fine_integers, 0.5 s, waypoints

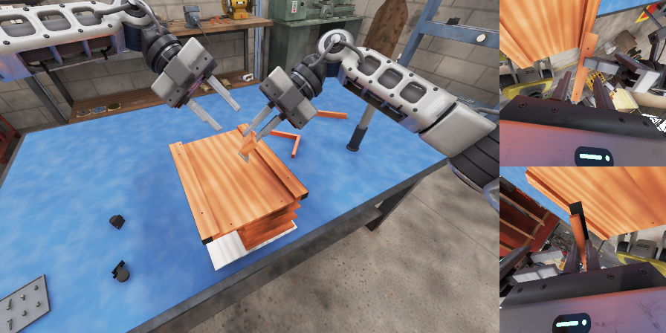R 449 -5 1039, -35 71 -61, -36 -70 -62, 12. L 451 46 1082, -36 -70 -61, 35 -71 61, 41. Base. Head 0 45. Camera 121 0 1276, 71 0 -71, 0 -100 0
44885,-479,103901,-22843,2624,6085,1161,45114,4605,108205,22928,2484,-6179,4085,0,0,0,-15,7839

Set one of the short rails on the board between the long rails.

44870,-491,103933,-22839,2625,6089,0,42598,1772,106278,22937,2447,-6213,4085,1,1,2,-45,7840
